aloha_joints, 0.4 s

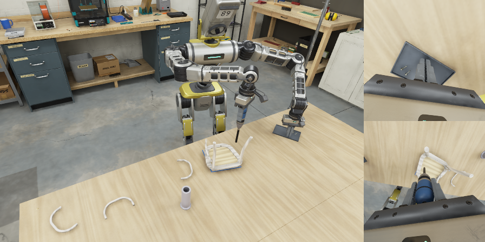R joints 98 6 -87 67 95 -97 21, 500 9 278, 1 -1 -100, 64 -77 2, 35. L joints 61 72 -90 94 78 -61 1, 397 404 15, 4 -1 -100, -42 -91 0, 2. Torso joints 416. Base. Camera 1291 -470 907, -78 19 -60, 23 97 2
[1.069, 1.250, -1.572, 1.642, 1.357, -1.071, 0.010, 0.02, 1.704, 0.096, -1.512, 1.162, 1.657, -1.698, 0.374, 0.31, 0.416, 0.000, 0.000, 0.000]

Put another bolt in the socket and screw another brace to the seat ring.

[1.076, 1.257, -1.568, 1.654, 1.361, -1.083, 0.013, 0.05, 1.716, 0.095, -1.504, 1.157, 1.663, -1.711, 0.373, 0.23, 0.416, 0.000, 0.000, 0.000]
